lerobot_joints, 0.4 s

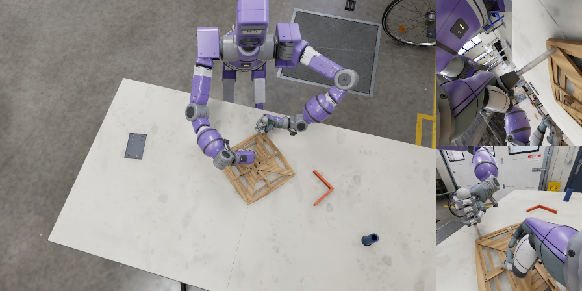R joints 88 14 -45 62 94 -95 -31, 501 0 83, -56 10 -82, 17 98 0, 0, tips 18 36 106, 18 58 108, 7 43 74, -10 40 66. L joints 133 54 -143 117 -146 -44 119, 417 38 146, 57 -82 -6, 82 57 5, 0, tips 35 -64 103, 20 -37 68, 5 -36 68, -9 -33 62. Torso joints 356. Base. Camera 1170 -88 1689, -40 -4 -92, -1 100 -3
{"right_j1.pos": 87.8, "right_j2.pos": 14.3, "right_j3.pos": -45.4, "right_j4.pos": 61.8, "right_j5.pos": 93.5, "right_j6.pos": -94.5, "right_j7.pos": -31.5, "right_grip.pos": 0, "right_thumb_x.pos": 17.5, "right_thumb_y.pos": 35.8, "right_thumb_z.pos": 106.3, "right_index_x.pos": 18.3, "right_index_y.pos": 57.8, "right_index_z.pos": 107.9, "right_middle_x.pos": 6.6, "right_middle_y.pos": 43.4, "right_middle_z.pos": 74.1, "right_ring_x.pos": -10.0, "right_ring_y.pos": 40.3, "right_ring_z.pos": 66.0, "left_j1.pos": 133.2, "left_j2.pos": 54.2, "left_j3.pos": -142.8, "left_j4.pos": 116.5, "left_j5.pos": -146.0, "left_j6.pos": -43.9, "left_j7.pos": 119.5, "left_grip.pos": 0, "left_thumb_x.pos": 35.4, "left_thumb_y.pos": -63.5, "left_thumb_z.pos": 102.5, "left_index_x.pos": 19.8, "left_index_y.pos": -36.9, "left_index_z.pos": 68.4, "left_middle_x.pos": 5.2, "left_middle_y.pos": -35.8, "left_middle_z.pos": 68.0, "left_ring_x.pos": -9.5, "left_ring_y.pos": -33.3, "left_ring_z.pos": 61.8, "t1.pos": 355.8, "forward.pos": 0.0, "left.pos": 0.0, "turn_left.pos": 0.0}

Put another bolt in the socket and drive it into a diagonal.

{"right_j1.pos": 87.8, "right_j2.pos": 14.3, "right_j3.pos": -45.4, "right_j4.pos": 61.7, "right_j5.pos": 93.5, "right_j6.pos": -94.6, "right_j7.pos": -31.5, "right_grip.pos": 0, "right_thumb_x.pos": 17.3, "right_thumb_y.pos": 36.1, "right_thumb_z.pos": 106.2, "right_index_x.pos": 18.2, "right_index_y.pos": 57.5, "right_index_z.pos": 107.6, "right_middle_x.pos": 5.7, "right_middle_y.pos": 43.3, "right_middle_z.pos": 73.7, "right_ring_x.pos": -10.0, "right_ring_y.pos": 40.2, "right_ring_z.pos": 65.8, "left_j1.pos": 132.3, "left_j2.pos": 54.2, "left_j3.pos": -142.5, "left_j4.pos": 116.1, "left_j5.pos": -146.1, "left_j6.pos": -44.4, "left_j7.pos": 118.6, "left_grip.pos": 0, "left_thumb_x.pos": 34.0, "left_thumb_y.pos": -64.3, "left_thumb_z.pos": 102.3, "left_index_x.pos": 21.8, "left_index_y.pos": -45.8, "left_index_z.pos": 57.4, "left_middle_x.pos": 5.0, "left_middle_y.pos": -44.8, "left_middle_z.pos": 60.0, "left_ring_x.pos": -10.0, "left_ring_y.pos": -41.8, "left_ring_z.pos": 54.4, "t1.pos": 355.7, "forward.pos": 0.1, "left.pos": 0.1, "turn_left.pos": 0.0}
